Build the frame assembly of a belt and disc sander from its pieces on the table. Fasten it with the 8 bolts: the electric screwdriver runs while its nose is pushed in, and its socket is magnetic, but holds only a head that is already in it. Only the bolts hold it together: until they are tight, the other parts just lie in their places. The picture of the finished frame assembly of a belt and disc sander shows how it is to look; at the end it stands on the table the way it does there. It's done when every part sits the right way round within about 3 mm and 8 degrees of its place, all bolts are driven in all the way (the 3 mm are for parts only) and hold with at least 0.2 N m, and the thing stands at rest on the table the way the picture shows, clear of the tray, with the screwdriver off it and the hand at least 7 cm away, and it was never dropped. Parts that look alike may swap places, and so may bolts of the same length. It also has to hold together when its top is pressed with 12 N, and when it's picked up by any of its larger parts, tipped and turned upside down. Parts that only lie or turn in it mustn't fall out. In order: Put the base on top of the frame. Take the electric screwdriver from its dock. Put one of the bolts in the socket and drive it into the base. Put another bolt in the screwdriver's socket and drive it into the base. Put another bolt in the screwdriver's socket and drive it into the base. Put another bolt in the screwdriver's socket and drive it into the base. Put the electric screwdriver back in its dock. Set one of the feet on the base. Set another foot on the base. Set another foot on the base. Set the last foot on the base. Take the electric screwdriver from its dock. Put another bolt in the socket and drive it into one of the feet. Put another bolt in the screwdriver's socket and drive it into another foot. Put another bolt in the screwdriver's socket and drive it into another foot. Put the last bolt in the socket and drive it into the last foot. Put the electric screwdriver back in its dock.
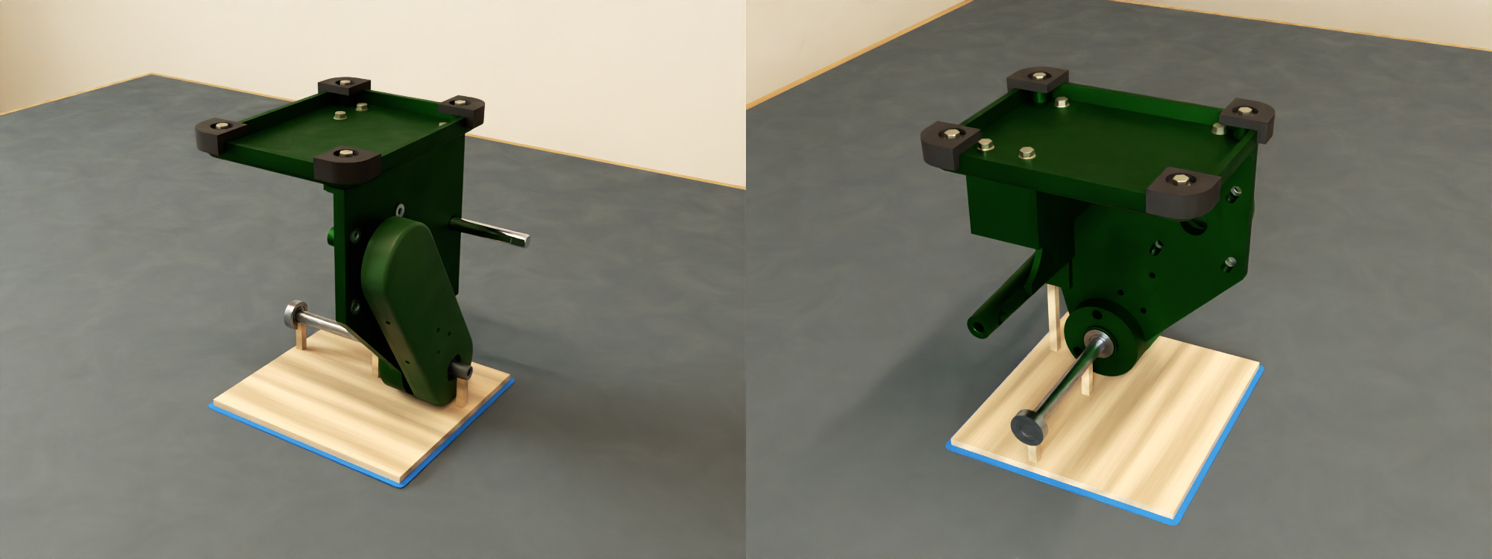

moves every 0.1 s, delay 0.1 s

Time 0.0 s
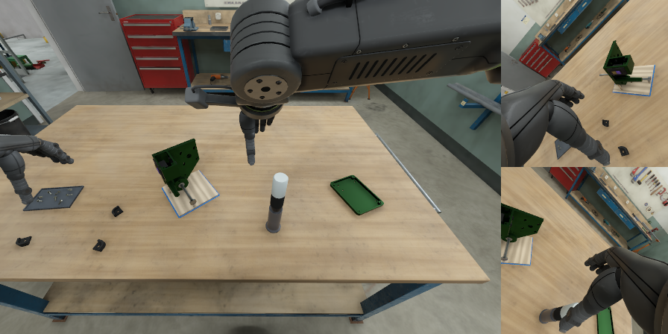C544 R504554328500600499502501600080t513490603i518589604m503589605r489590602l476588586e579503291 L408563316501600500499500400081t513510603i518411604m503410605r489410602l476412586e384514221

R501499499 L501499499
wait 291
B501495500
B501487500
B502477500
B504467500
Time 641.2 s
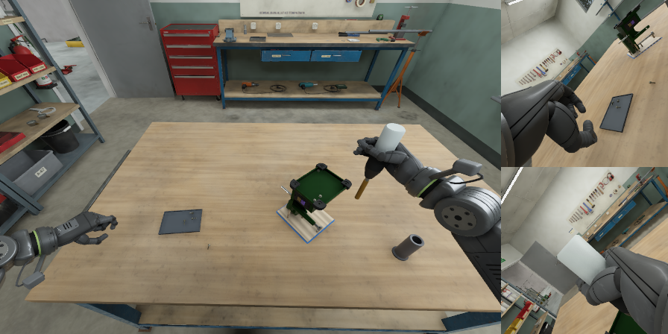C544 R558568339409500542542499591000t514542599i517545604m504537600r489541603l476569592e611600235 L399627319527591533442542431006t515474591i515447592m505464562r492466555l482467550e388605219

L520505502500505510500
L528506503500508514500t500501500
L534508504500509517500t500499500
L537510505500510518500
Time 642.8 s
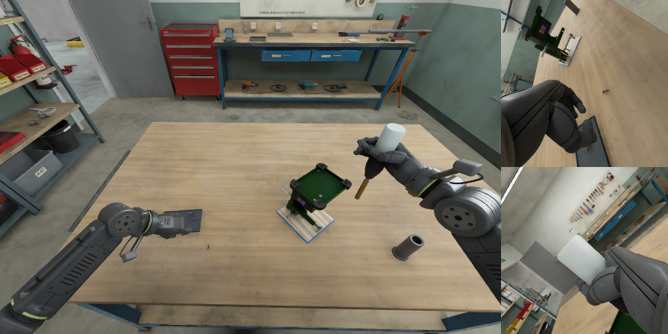C544 R558568339409501542542500591000t514542599i517545604m504537600r489541603l476569592e611600235 L443647326493598518402497478006t515474591i515447592m505464562r492466555l482467550e392609251

L534525506489519498500e516497544
L532524507490518498500e517495545
L529521506491516498500e518494541
L524517505492513498500e517494534
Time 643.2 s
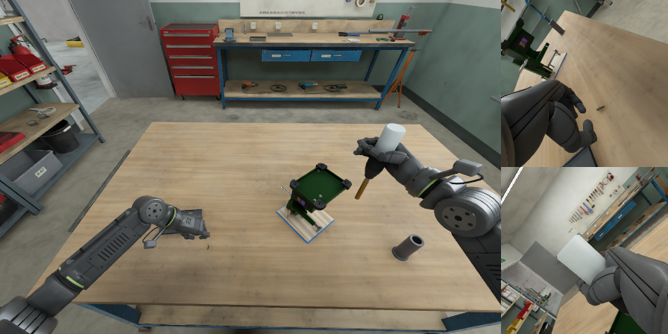C544 R558568338409500542542500591000t514542599i517545604m504537600r489541603l476569592e611600235 L455656329498600506400498500006t515474591i515447592m505464562r492466555l482467550e397608266

L516511502495509499500
L508505500497505499500
hold
hold
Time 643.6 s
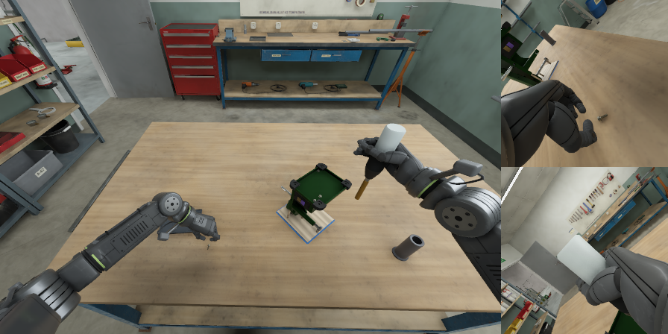C544 R558568338409500542542500591000t514542599i517545604m504537600r489541603l476569592e611600234 L460660329500600500401500511006t515474591i515447592m505464562r492466555l482467550e400607271

hold
hold
hold
Rl499500500
hold
hold
Rl500499500
Rl501499500
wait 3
L500500499
L500504496500502500500
L500509493500505500500
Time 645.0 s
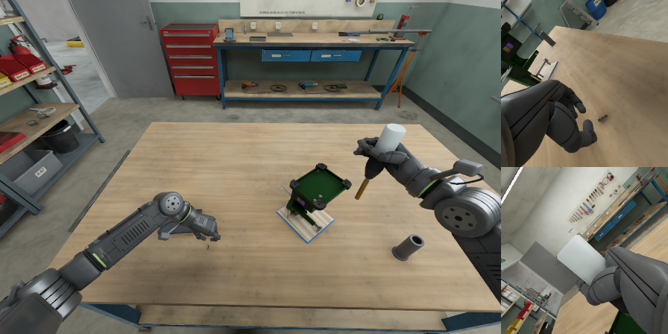C544 R558568338409500542542499591000t514542599i517545604m504537600r489541603l476568592e611600235 L461660329500600500401500511006t515474591i515447592m505464562r492466555l482467550e401607271

Rt507525483 L499514490501507500500t500499500
L498516490501507500500
L498515492
L499511495500503500500
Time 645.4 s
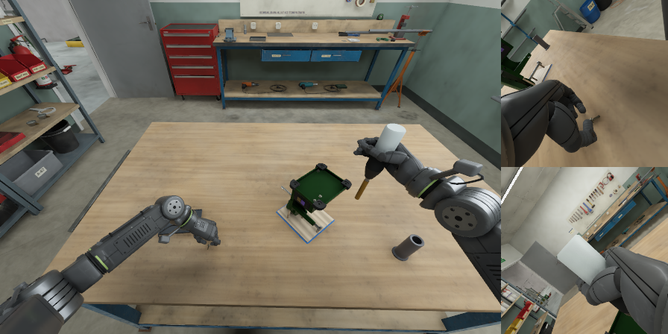C544 R558568338409500542542500591000t515542599i517545604m504537600r489541603l476568592e611600235 L461665327500600500402500518005t515473591i515447592m505464562r492466555l482467550e401608270

L499507497
hold
hold
hold
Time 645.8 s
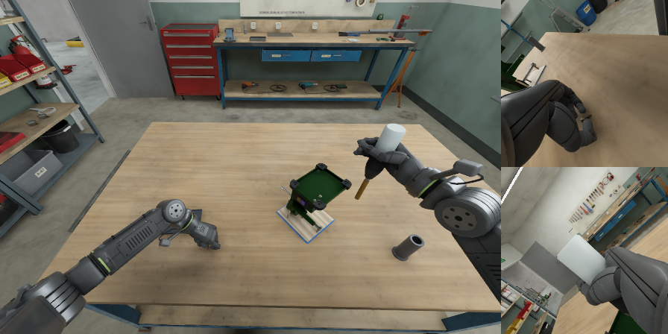C544 R558568338409500542542500591000t515542599i517545604m504537600r489541603l476568592e611600235 L460668326500600500402500520005t515473591i515447592m505464562r492466555l482467550e402609270

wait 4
L499501499
hold
L500502499
L500502499i500501500
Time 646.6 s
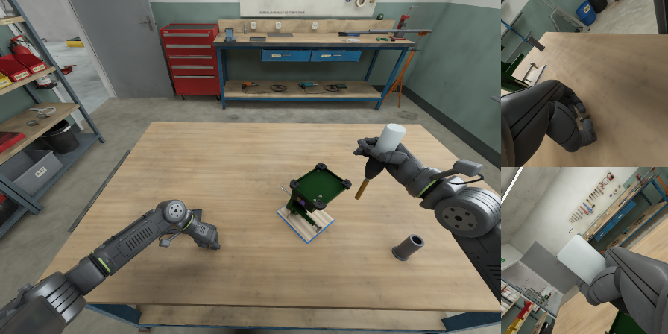C544 R558568338409500542542499591000t515542599i517545604m504537600r489541603l476568592e611600235 L460668326500600500402500520005t515473591i515448591m505464562r492466555l482467550e402609270

Lt500501500
Lt500498499i500502499
Lt501495498i501505498m500500498r500500498l500500498
Lt500493497i501506497m501500497
Li501505498r500500497
Li500504499m500500497l500500498
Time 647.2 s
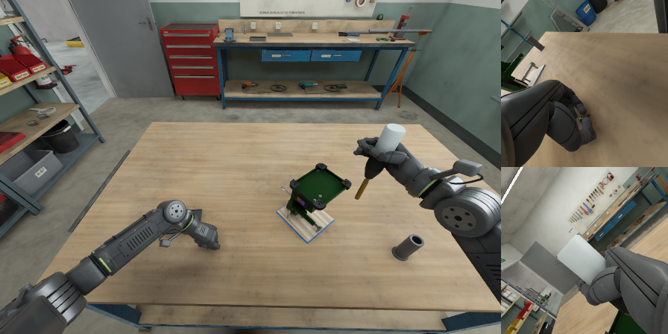C544 R558568339409500542542500591000t515542599i517545604m504537600r489541603l476568592e611600235 L460668326500600500402500520000t515468588i516453589m505464560r492466554l482467548e402609270

L499500499t500497499m500500497r500500498
Rl499500500 L499501499i500503500r500500498l500500498
L499502499t500499501i500501501m500500497r500500498l500500498
Lr500500498l500499498
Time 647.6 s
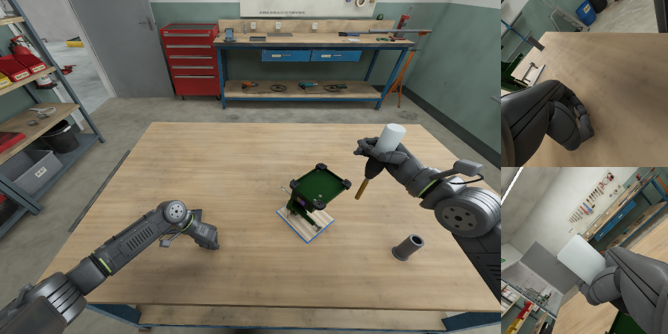C544 R558568338409500542542499591000t515542599i517545604m504537600r489541603l475568592e611600235 L460668326500600500402500520000t515467588i516454589m506464557r492466551l482467546e402609270

Rl501499500 L499501499m500499499r500499499l500499499
Lt500498500i500502500
Ll500500501
Lm500500501
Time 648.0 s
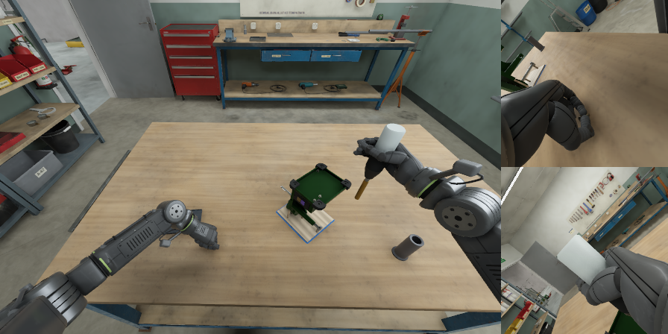C544 R558568339409500542542500591000t515542599i517545604m504537600r489541603l476567592e611600235 L460668326500600500402500520000t515467589i516454590m506463555r492465550l482466545e402609271

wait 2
Rl499500500
hold
Le506507497
hold
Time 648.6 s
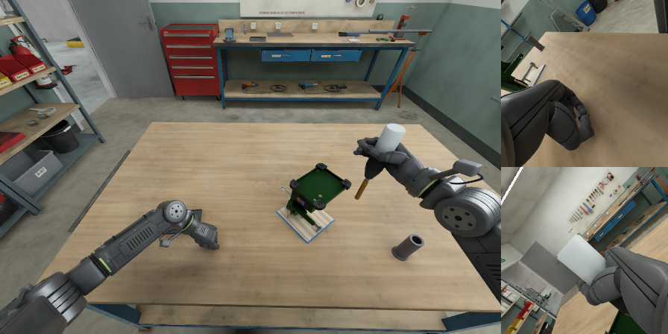C544 R558568338409500542542499591000t515542599i517545604m504537600r489541603l475567592e611600235 L460668326500600500402500520000t515467589i516454590m506463556r492465550l482466545e403610270

Rl501499500
L499501499
L499499499e497496503
L500497499t501498500
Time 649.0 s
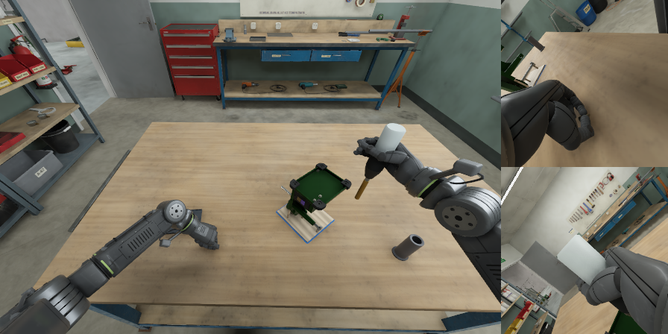C544 R558568339409500542542499591000t515542599i517545604m504537600r489541603l476567592e611600235 L460668326500600500402500520000t515467589i516454590m506463556r492465550l482466545e404611270

L499495498500501500500e494492506
L499492497500504500500t501497499i501503499
L499490497500509500500i501504498e495489511
L499492496500515500500t500496498i501505498m500500499r500500499l500500499e498487515
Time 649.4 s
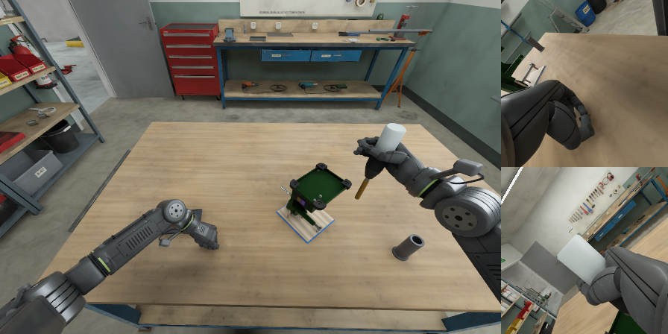C544 R558568338409500542542500591000t515542599i517545604m504537600r489541603l476566592e611600235 L460667326500600500403500522000t515466589i516454591m506463556r492465550l482466545e401608271

L499495496500518500500t500495498i501505497m500500498r500499498e501486519
L499500497499517500500i501506497l500499498e503488518
L499505498500514500500t500497498i500504498r500500499l500500499e504490516
L499508498500509500500t500499499i500501499m500500501r500501501l500500501
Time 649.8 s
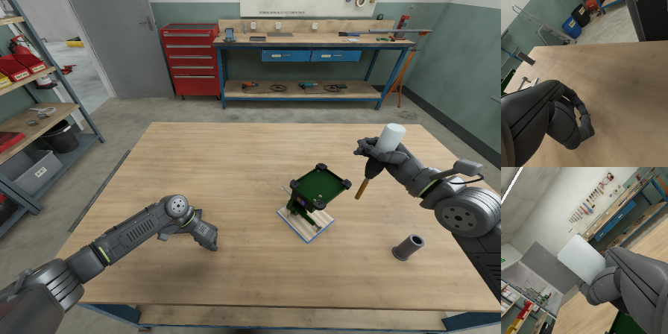C544 R558568338409500542542500591000t515542599i517545604m504537600r489541603l476566592e611600235 L460666325500600500409500540000t515466590i517454591m506463554r492464548l482465544e402604277

L499509499500505500500t500501500i500499500e503495509
Lt500501500i500498500
Li500499500e500495506
L499499500t500501500i500499500
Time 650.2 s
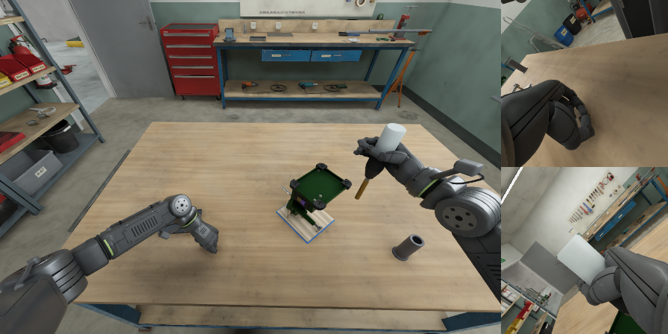C544 R558568338409500542542499591000t515542599i517545604m504537600r489541603l476566592e611600235 L460668325500600500411500546000t515467589i516453591m506463555r492465549l482466545e402602279

L500495500t500506500i499494500m500500501e498491506
L501488502t500507501i499493501m500500504r500500502l500500501
L503483504t500505501i499496501m500500505e497488509
L504482506i500498501m500500505l501502503
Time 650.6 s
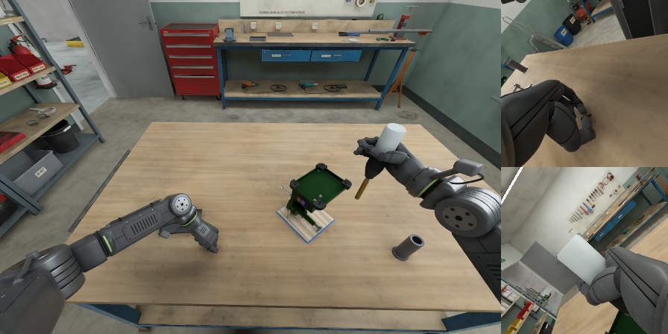C544 R558568338409500542542499591000t515542599i517545604m504537600r489541603l476566592e611600235 L460667325500600500411500546003t515471590i515449591m506463557r492465550l482466545e401600281

Rl499500500 L504485506r500500502e500490510
L502490504m500500502l500501503
Lr500500502l500500502
Rl501500500 Li499500500
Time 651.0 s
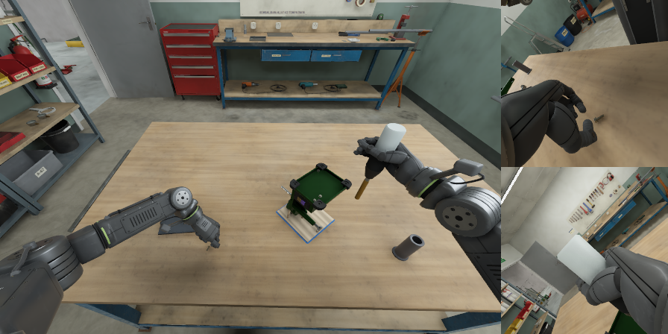C544 R558568338409500542542500591000t515542599i517545604m504537600r489541603l475566592e611600235 L462661327500600500411500546006t515474590i515447592m506463562r492465553l482467549e401596284

Lr500500502
L500499499l500500501
hold
Lr500501501
Rl499500500
hold
hold
hold
Rl501499500
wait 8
Rl499500500
L499497499501499500500
L499494498501497500500t500501500
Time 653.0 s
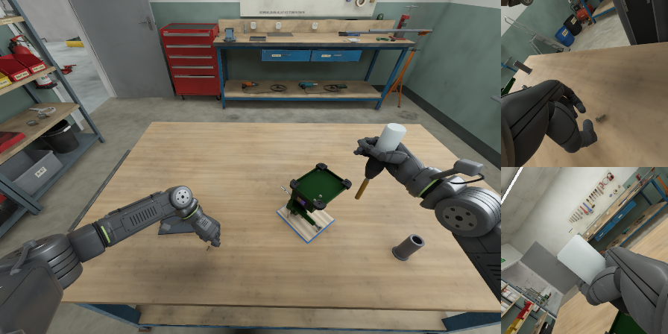C544 R558568338409500542542500591000t515542599i517545604m504537600r489541603l476566592e611600235 L462661327500600500411500546006t515474590i515447592m506463562r492466555l482467550e401596284

L498492498503494500500
Rl501499500 L497491497504490499500i500499500
L497492496506486499500
L496493496508483499500
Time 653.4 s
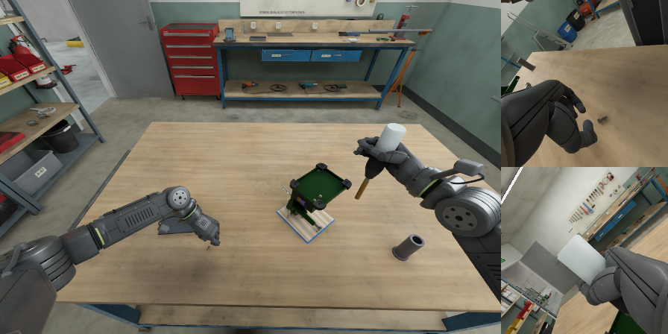C544 R558568338409500542542500591000t515542599i517545604m504537600r489541603l475566592e611600235 L461659327500600503408498539007t515474590i515447592m506463562r492466555l482467550e396595280

L496494496509480499500t500501500
L497494496509479499500
L497495496509479499500t500502500i500499500
L497495495510479499500t500501500
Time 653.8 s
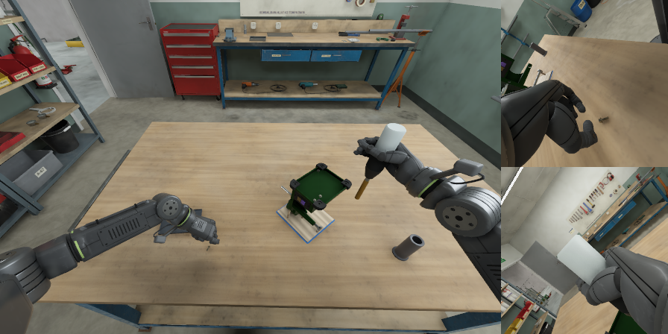C544 R558568338409500542542499591000t515542599i517545604m504537600r489541603l476565592e611600235 L460657326498599513401496516008t515475590i515446592m506463562r492466555l482467550e389593274

L497495495510479499500t500501500i500499500
L497494495510478499500
L498494496510478499500t500501500i500499500
L498495496509478499500
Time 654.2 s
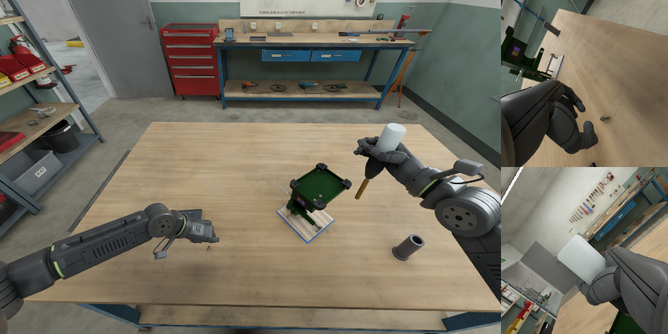C544 R558568338409500542542499591000t515542599i517545604m504537600r489541603l476565592e611600235 L459655325494597523401496491009t515476590i515445592m506463562r492466555l482467550e385593267

L498496496508478498500t500501500
Rl499500500 L498497497507478498500
L498498498505478497500
L498500498503477496500
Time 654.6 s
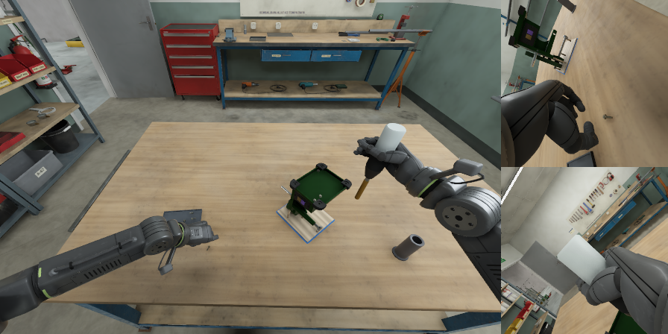C544 R558568338409500542542499591000t515542599i517545604m504537600r489541603l475565592e611600235 L458654325489595529406500465011t515477590i515444592m506463562r492466555l482467550e384596260

L498501498500477496500
Rl501499500 L498502498499477495500
L498503499499477495500
L498503499498477495500
